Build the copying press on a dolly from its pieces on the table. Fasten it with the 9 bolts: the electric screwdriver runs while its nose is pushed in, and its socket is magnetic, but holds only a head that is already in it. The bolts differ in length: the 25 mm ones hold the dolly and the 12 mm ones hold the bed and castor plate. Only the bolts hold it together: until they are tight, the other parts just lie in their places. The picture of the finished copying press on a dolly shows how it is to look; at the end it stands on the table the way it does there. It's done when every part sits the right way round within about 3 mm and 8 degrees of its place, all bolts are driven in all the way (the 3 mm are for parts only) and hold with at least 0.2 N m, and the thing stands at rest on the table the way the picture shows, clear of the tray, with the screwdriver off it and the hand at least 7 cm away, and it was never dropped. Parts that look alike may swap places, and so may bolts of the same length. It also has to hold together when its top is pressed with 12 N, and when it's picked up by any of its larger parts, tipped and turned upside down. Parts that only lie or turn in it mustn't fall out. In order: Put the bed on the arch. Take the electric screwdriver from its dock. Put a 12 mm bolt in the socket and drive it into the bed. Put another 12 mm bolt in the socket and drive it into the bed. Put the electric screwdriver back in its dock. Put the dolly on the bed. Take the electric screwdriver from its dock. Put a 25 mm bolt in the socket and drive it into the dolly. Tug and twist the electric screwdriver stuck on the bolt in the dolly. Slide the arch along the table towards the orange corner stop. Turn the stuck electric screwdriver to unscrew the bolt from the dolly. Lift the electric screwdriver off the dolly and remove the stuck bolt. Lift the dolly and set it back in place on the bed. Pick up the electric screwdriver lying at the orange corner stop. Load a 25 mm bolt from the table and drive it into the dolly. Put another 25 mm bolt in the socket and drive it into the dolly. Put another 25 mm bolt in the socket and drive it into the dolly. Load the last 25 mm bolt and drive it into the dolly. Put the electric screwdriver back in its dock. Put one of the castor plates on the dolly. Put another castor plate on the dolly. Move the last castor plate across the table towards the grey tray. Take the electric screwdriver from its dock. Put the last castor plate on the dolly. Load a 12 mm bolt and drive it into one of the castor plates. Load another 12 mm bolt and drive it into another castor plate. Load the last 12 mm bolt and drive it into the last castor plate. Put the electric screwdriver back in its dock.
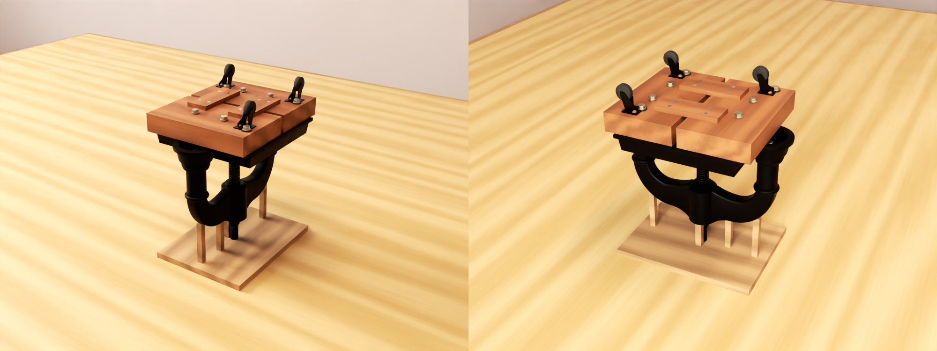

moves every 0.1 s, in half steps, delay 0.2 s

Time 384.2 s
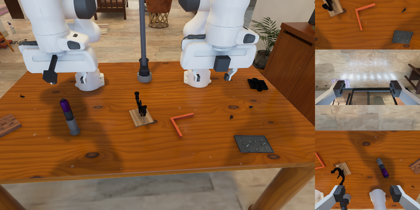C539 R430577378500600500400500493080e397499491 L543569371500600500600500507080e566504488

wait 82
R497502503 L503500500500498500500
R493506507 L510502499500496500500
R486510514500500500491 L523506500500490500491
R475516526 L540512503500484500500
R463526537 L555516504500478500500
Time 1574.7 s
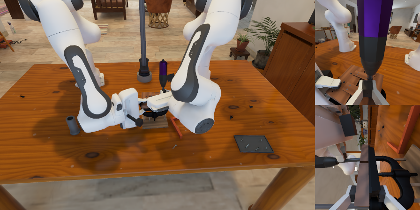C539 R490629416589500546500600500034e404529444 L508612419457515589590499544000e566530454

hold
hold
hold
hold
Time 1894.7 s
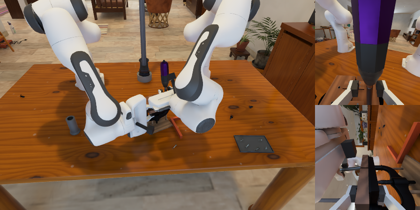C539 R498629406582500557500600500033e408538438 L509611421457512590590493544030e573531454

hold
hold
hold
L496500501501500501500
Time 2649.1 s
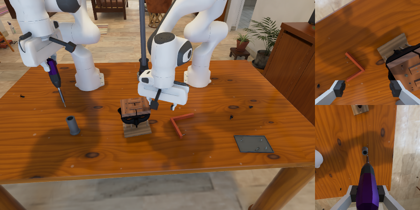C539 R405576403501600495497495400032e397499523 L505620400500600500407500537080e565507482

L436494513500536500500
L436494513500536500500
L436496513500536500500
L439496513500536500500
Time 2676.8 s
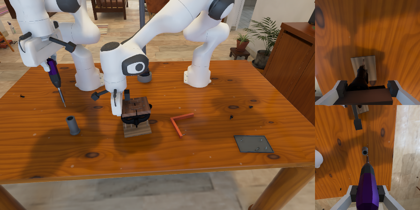C539 R405576403501600495497495400032e397499523 L459632411499600500488500599071e552526461

hold
hold
hold
hold
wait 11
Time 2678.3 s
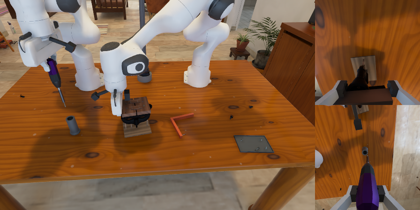C539 R405576403501600495497495400032e397499523 L459632411499600500488500599071e552526461

hold
hold
hold
hold
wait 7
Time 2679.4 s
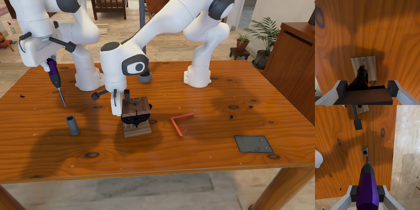C539 R405576403501600495497495400032e397499523 L459632411499600500488500599071e552526461

hold
hold
hold
hold
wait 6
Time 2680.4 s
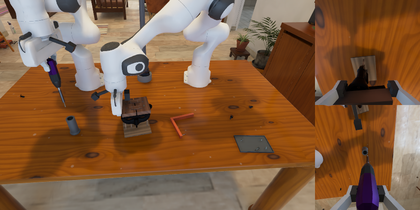C539 R405576403501600495497495400032e397499523 L459632411499600500488500599071e552526461

hold
hold
hold
hold
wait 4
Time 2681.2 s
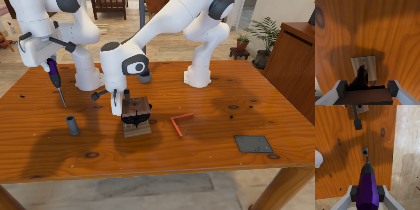C539 R405576403501600495497495400032e397499523 L459632411499600500488500599071e552526461

hold
hold
hold
hold
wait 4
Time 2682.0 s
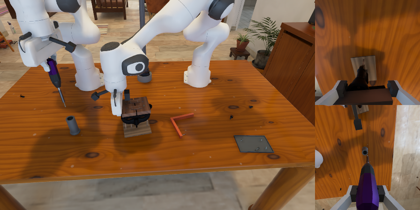C539 R405576403501600495497495400032e397499523 L459632411499600500488500599071e552526461

hold
hold
hold
hold
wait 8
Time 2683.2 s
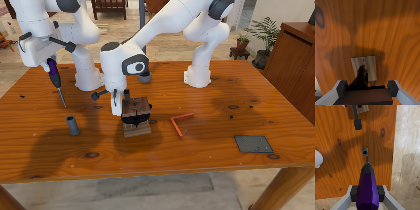C539 R405576403501600495497495400032e397499523 L459632411499600500488500599071e552526461

hold
hold
hold
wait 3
L500500500500500500514
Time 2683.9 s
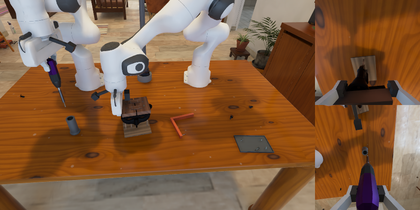C539 R405576403501600495497495400032e397499523 L459632411499600500488500599071e552526461

hold
hold
hold
hold
hold
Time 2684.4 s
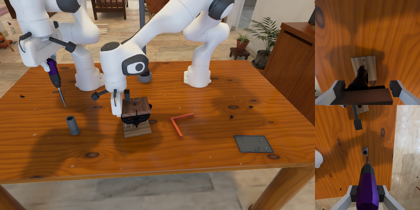C539 R405576403501600495497495400032e397499523 L459632411499600500488500599080e552526461

hold
hold
hold
hold
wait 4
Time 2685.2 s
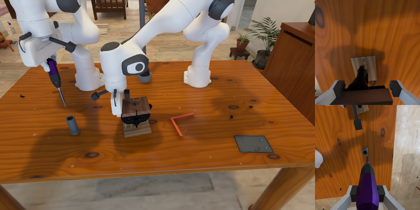C539 R405576403501600495497495400032e397499523 L459632411499600500488500599080e552526461

hold
hold
hold
hold
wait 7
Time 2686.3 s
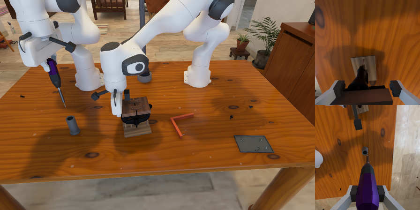C539 R405576403501600495497495400032e397499523 L459632411499600500488500599080e552526461

hold
hold
hold
hold
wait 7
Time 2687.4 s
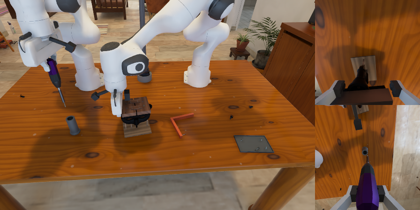C539 R405576403501600495497495400032e397499523 L459632411499600500488500599080e552526461

hold
hold
hold
hold
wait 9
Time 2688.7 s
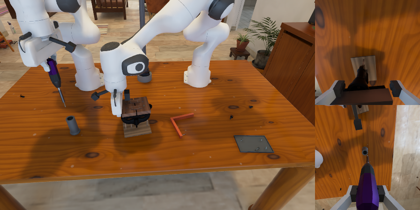C539 R405576403501600495497495400032e397499523 L459632411499600500488500599080e552526461

hold
hold
hold
hold
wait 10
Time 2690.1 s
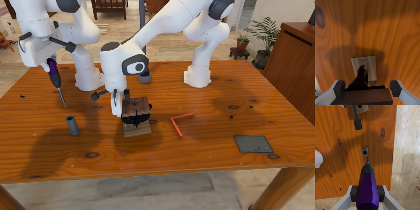C539 R405576403501600495497495400032e397499523 L459632411499600500488500599080e552526461

hold
hold
hold
hold
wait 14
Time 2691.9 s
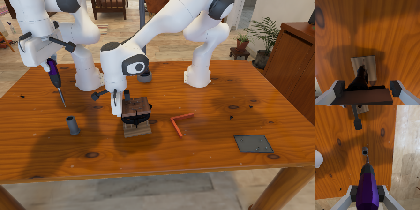C539 R405576403501600495497495400032e397499523 L459632411499600500488500599080e552526461

hold
L499500499
L494500497
L490498499
L489492500
L487484499
L491474497
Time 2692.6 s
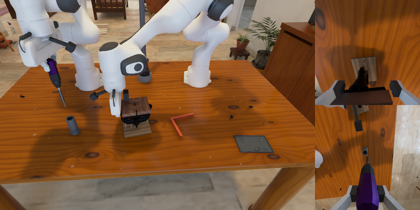C539 R405576403501600495497495400032e397499523 L457631410499600500488500599080e551526460

L496464499500498500500
L507456499500492500500
L517452497500488500500
L528456497501480499500
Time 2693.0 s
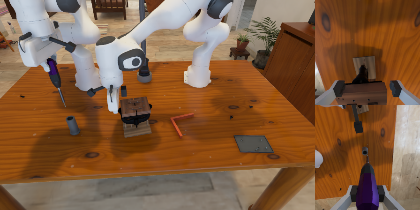C539 R405576403501600495497495400032e397499523 L456625410499600500487500599080e551525462

L538460498501474499500
L548468497500470500500
L557474494500466500500
L562482494501466499500
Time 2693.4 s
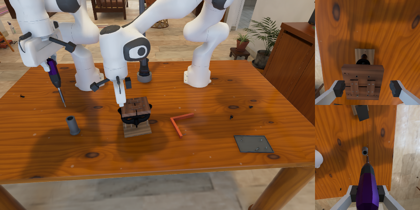C539 R405576403501600495497495400032e397499523 L463616410500600500471500596080e555518467

L564484495500466500500
L566488495500466500500
L566488495501466499500
L566490493501466499500
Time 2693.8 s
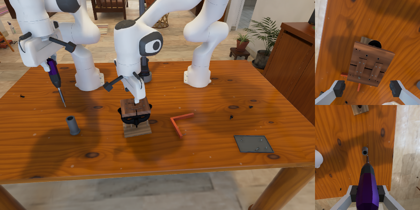C539 R405576403501600495497495400032e397499523 L478612408499600499444500583080e561509478

L566488493500466500500
L566490493500466500500
L566494493501466499500
L568496494501466499500
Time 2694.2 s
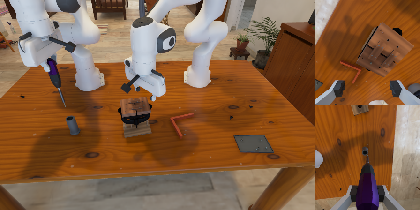C539 R405576403501600495497495400032e397499523 L491610407499600500427500568080e563506485

L568494497500464500500
L565494497500466500500
L566494495501466499500
L568494494500466497500
